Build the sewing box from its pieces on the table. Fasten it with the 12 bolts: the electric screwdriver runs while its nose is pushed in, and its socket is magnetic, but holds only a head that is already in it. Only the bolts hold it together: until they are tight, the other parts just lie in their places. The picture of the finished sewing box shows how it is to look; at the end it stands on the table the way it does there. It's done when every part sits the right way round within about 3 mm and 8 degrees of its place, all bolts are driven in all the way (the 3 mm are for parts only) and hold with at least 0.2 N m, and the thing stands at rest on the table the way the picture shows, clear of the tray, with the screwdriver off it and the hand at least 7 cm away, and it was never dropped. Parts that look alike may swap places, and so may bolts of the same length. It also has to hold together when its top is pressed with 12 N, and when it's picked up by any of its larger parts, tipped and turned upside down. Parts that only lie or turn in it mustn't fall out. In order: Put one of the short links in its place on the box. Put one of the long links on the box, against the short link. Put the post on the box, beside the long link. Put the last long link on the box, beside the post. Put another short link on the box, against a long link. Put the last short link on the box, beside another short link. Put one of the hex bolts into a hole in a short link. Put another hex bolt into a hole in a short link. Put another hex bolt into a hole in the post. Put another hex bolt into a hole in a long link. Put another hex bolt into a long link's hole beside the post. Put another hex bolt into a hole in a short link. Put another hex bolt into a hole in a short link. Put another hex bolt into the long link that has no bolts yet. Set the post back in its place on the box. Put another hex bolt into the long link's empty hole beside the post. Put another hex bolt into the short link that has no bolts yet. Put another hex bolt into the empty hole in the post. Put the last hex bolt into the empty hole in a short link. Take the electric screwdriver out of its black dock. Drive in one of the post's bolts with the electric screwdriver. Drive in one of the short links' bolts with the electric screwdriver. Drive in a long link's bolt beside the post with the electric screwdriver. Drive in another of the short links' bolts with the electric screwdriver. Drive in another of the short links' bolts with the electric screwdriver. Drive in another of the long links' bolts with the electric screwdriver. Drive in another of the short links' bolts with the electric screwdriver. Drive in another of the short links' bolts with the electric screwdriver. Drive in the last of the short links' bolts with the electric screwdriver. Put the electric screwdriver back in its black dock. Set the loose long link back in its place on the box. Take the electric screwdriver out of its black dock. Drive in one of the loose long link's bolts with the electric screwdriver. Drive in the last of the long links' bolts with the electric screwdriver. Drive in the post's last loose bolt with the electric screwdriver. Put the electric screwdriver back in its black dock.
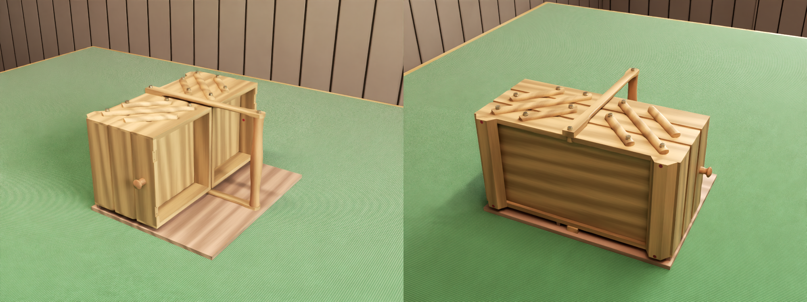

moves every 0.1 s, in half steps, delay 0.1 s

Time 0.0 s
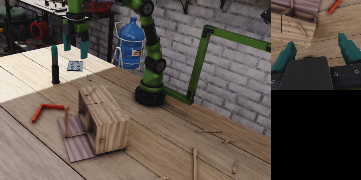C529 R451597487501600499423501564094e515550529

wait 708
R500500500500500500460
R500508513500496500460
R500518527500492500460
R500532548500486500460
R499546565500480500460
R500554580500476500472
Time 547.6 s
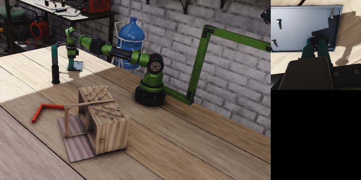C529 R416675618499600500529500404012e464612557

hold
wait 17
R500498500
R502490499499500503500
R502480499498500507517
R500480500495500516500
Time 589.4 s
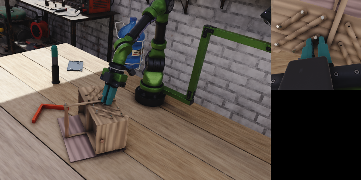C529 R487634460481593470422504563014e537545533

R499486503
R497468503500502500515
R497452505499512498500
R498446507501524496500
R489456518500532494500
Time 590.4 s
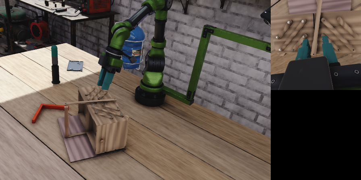C529 R480622469477595477450509586029e537544543

R465498549496538495500
R467500550496536495500
R467500550498536494500
R465498551498538494500
R465500551497538497500
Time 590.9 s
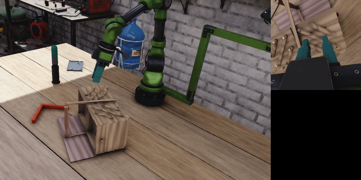C529 R471621483476595483482513598029e536544547

R469502554497538497500e495500516
R469504556496536495500
R470504558496536495500
R467502561497538497500
R468500558497538497500
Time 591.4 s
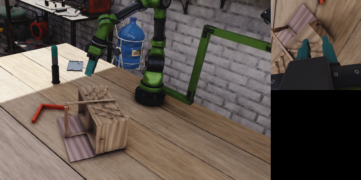C529 R463622497475596488518516597029e535544550

R468500558497538497500
R470500560496538495500
R473498563496538495500
R476498564497536497500
R478498563497536497500
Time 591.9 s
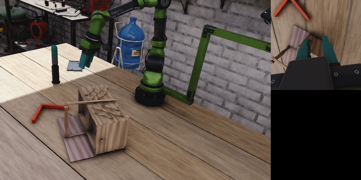C529 R454622513476597494551518584029e535544549

R478500563497538497500
R478500563497538497500
R478500563497536497500
R478502563497536497500
R478502563497538497500
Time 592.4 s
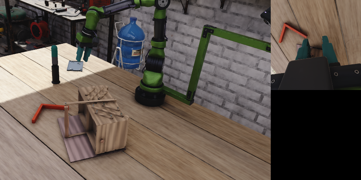C529 R448621530478597499577518561029e534544546

R478500563497538497500
R480498563497538499500
R484498564497538499500e475508462
R486500563495536497500
R486502563495536497500
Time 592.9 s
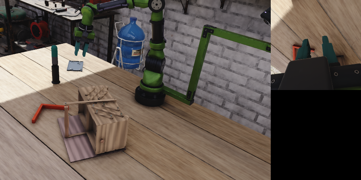C529 R443622547481598503594518530029e529545536

R486504563497538499500
R489506560499538496500
R489508560497538497500
R489510558497538499500
R488512556497536499500
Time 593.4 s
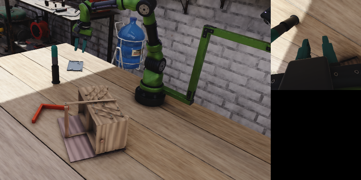C529 R440623564485599505599515496029e517549529

R488516554497536499500
R489520552497538499500
R490522549497538499500
R488524548495538497500
R488528548496536499500
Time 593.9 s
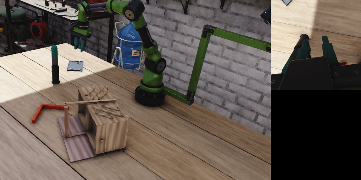C529 R436627578489599507591513462029e504555528

R487530546497536499500
R486534542497538499500
R486536542496538499500
R487540540496538501500
R489544539496538501500
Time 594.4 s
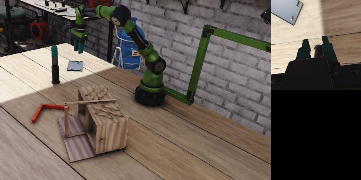C529 R433636590493600506573509432029e490564532

R489548537497536499500
R489550537497536499500
R488550535496536499500
R488550535496538499500
R488552535497538499500
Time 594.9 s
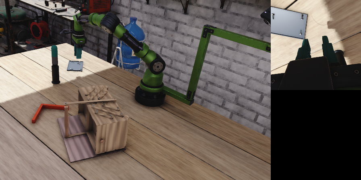C529 R430649600496600504545505411029e479575538

R485552534497538499500
R485552534496536499500
R487550531496534499500
R491544526497530499500
R492536521498526501500
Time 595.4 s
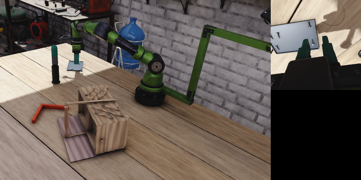C529 R426662609499600501513501401029e470589546

R493526517498518501500
R495518510500512500500
R497510503500506500500
R498504501500502500500
R500500500
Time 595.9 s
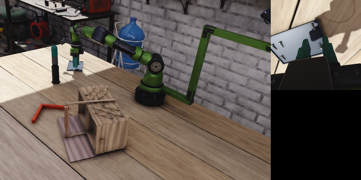C529 R424669613500600500497500400029e468595550

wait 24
R500500500500500500480
R504502499500496500500
R508506500500490500500
R512510498500486500500
R514512498500484500500
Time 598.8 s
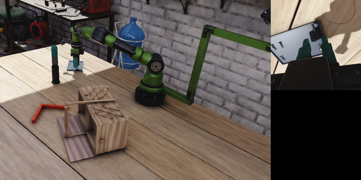C529 R425670613500600500500500400019e468594550

R514510498500486500500
R512508498500488500500
R506508500500490500500
R504508501
R503508501500498500500
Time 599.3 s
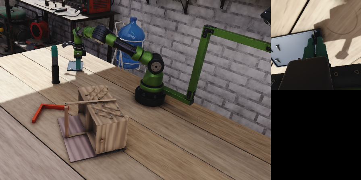C529 R428672612500600500513500401007e468593549

R499508503
R497504505
R500502506
R500502506
R499504504
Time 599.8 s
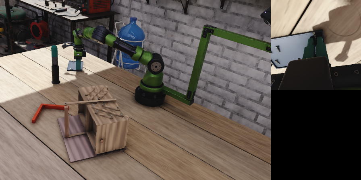C529 R428674613500600500513500401007e468594550

R499506503
R500508500
R500506500
R500504500
R500504500500500500493
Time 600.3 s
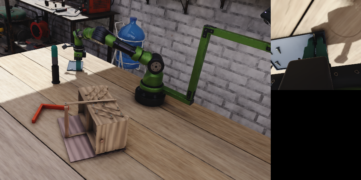C529 R428675614500600500513500401007e468595551

hold
hold
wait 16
R499498498
R499490498500498500500
R500484500500492500500
